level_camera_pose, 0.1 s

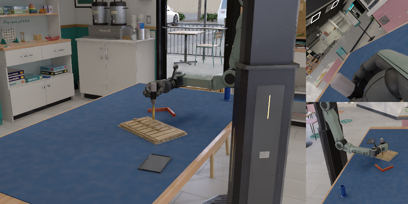R 1 463 1747, -13 17 -98, -99 9 15, 22, tips 16 36 148, 30 76 150, 9 78 150, -14 52 67. Base. Camera 637, 0 28 96, 100 1 0
R500616687487517402401509515022t500500500i500500500m500500500r500500500 B500500500

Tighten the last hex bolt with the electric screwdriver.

R501616687487517402401509515008t508540483i498480493m498481492
